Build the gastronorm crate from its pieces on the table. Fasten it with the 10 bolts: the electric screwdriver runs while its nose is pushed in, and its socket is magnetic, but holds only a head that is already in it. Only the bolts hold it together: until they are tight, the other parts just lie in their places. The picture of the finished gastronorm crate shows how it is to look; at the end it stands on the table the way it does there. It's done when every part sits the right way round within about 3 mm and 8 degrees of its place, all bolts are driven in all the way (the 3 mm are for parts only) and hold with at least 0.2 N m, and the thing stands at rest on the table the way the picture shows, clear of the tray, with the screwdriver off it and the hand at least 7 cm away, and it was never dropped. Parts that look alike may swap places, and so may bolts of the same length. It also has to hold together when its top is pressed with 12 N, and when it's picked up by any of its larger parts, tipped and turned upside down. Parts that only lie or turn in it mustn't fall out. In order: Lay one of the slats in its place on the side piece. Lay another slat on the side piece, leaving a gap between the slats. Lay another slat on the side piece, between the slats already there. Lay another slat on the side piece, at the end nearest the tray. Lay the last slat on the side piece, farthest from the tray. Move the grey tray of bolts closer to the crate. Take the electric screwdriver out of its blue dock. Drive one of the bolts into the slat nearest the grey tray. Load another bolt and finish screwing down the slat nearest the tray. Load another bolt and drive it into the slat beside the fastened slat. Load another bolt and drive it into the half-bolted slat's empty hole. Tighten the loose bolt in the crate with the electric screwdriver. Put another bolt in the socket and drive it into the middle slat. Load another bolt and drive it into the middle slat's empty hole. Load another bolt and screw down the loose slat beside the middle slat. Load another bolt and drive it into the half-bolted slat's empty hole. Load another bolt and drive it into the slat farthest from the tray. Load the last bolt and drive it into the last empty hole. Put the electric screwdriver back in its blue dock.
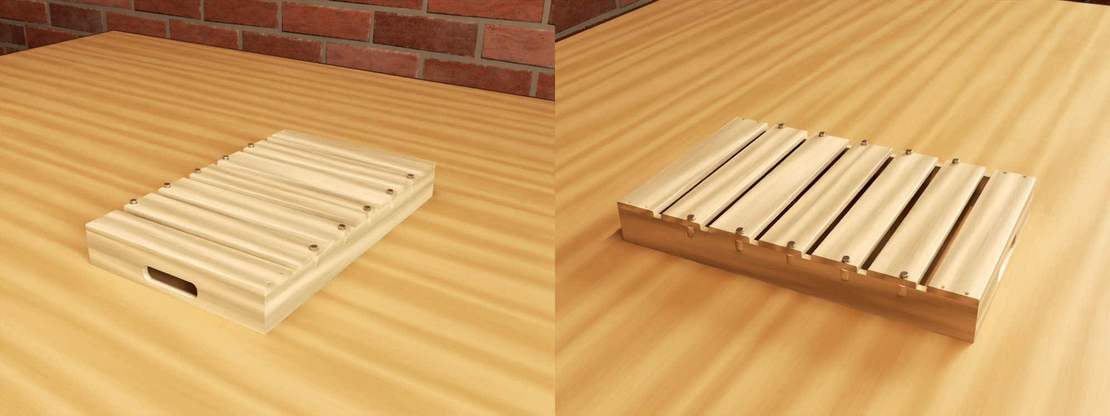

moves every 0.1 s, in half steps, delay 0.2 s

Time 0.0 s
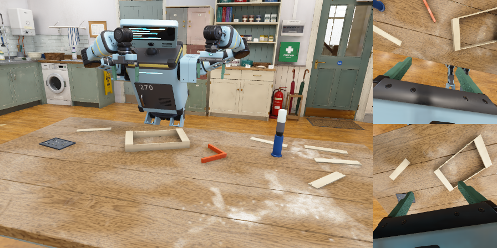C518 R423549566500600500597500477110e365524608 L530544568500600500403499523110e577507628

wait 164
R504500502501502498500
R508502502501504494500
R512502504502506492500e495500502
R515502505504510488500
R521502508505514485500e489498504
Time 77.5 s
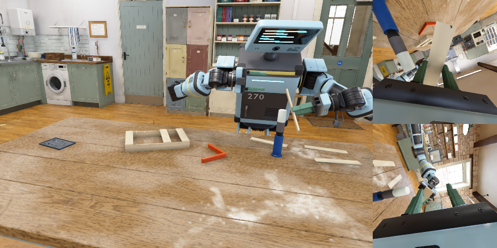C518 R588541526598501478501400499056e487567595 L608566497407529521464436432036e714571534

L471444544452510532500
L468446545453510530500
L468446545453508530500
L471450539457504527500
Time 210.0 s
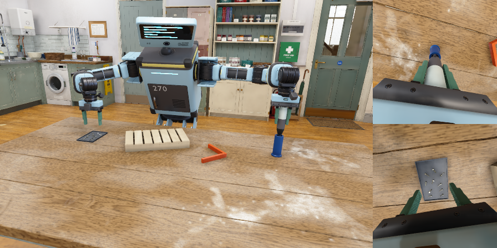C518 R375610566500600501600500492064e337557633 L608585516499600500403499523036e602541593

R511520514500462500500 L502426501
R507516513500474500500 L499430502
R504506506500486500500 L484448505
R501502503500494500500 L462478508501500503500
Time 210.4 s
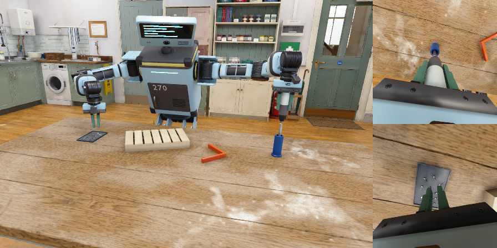C518 R378615570499600501597500525009e336558635 L608569516499600500403499523036e600536590

L439496514502500505500
L417500518503500508500
R500500500 L401500522503500508500e510504512
Re498502499 L392500524502500510500
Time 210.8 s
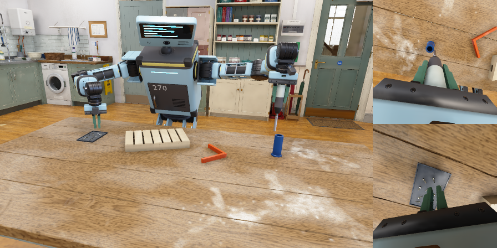C518 R378615571499600500595500532009e336558636 L600562517498600501403498523036e600535590

L390498523502500510500e502502501
Re498504499 L392500524504500511500
L390494523502500510500e493492492
Re498508499 L392500524504500509500
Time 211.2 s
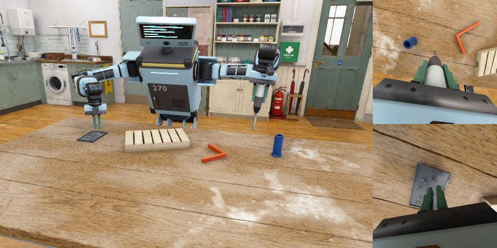C518 R378616571499600501595500532009e336558636 L578563522492600502403492522036e601537592

L391492521501500512500e486492484
Re500508500 L393500524504500511500
L390490523501500512500e480488478
L390500523504500511500
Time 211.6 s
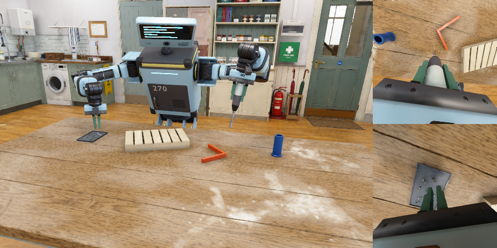C518 R378616571499600501595500532009e336558636 L555563528485599504404485522036e598537588

L390494523502500510500
L389502524503500508500e467496468
Re498506499 L390498523502500510500
L392496524502500510500e460492464
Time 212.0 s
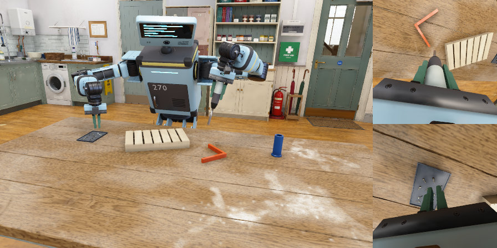C518 R378616571499600500595500532009e336558636 L531562533478597505405478522036e593535583

L393500524504500511500
L392490524501500512500
L391502525502500510500e446494461
L390496523502500510500
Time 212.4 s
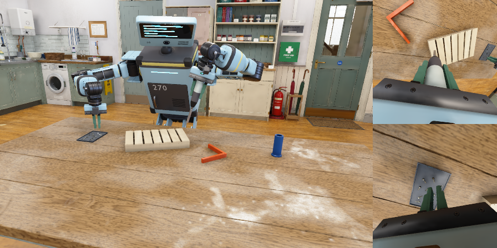C518 R378615571499600500595501532009e336558636 L508562538472596507407471522036e584534575

L391496521502500510500
L391494521502500510500e432492466
L392496524502500510500
L392494524502500510500
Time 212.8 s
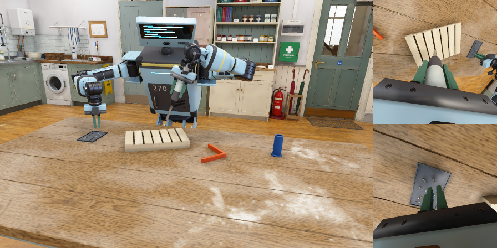C518 R378615571499600500595501532009e336559636 L484562543466594508409465521036e571533566

L393494522502500510500e425494475
L394496523502500510500
L393496524502500510500
L392496524502500510500e419496488
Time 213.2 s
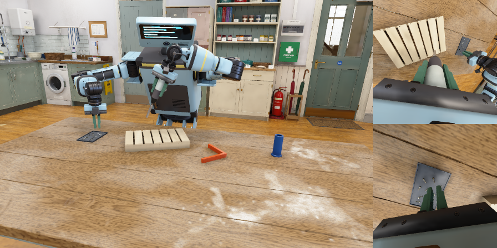C518 R378616571499600500595501532009e336559636 L461562548460591510411458521036e555532560

L400498521502500510500
L412498518502500510500
L430498514501500507500
L451498509500500504500
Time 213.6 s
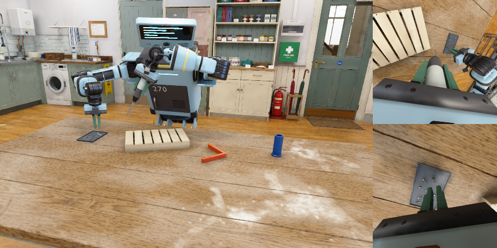C518 R378616571499600500595500532009e336560636 L438561553454588512414453520036e537531557

L473496504
hold
hold
L501498498
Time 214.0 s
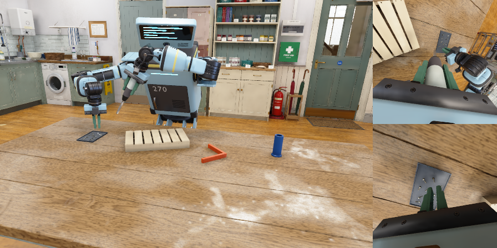C518 R378616571499600500595500532009e336560636 L426561556451586512416450520036e527532557

hold
hold
hold
L502498501501500503500
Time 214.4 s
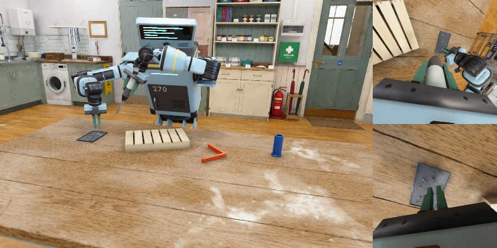C518 R378616571499600500595500532009e336560636 L426561556451586512416449520036e527532557

hold
L500498500
hold
hold
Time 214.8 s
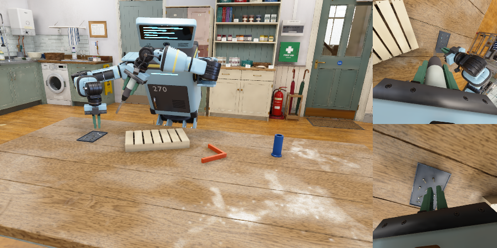C518 R378616571499600500595500532009e336560636 L426561556450586512417449520036e528533557

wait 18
R500502500
R499512502500498500500
R499526506500496500500e499502506
R499532506500494500500
